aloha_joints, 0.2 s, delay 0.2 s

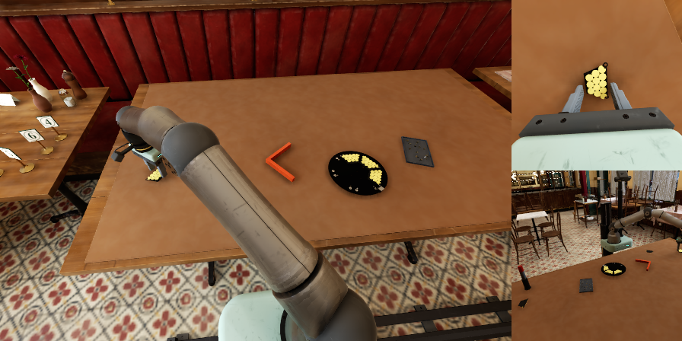R joints -40 58 -3 58 3 65 75, 572 430 21, 0 0 -100, 62 79 0, 51. Torso joints 405. Base. Camera 9 141 652, 63 -7 -77, -12 -99 0
[-0.702, 1.011, -0.050, 1.004, 0.050, 1.128, 1.316, 0.46, 0.405, 0.000, 0.000, 0.000]

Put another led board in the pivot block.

[-0.702, 1.018, -0.051, 1.007, 0.051, 1.117, 1.320, 0.46, 0.405, 0.000, 0.000, 0.000]
